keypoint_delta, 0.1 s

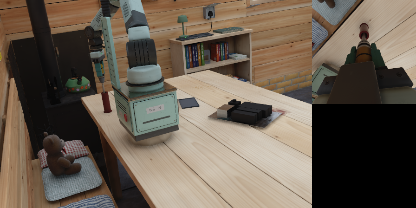R -350 395 1752, 0 100 -1, 14 1 99, 36. Camera 622, -4 33 94, 99 11 0

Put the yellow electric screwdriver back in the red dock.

R501529499506501535496500465
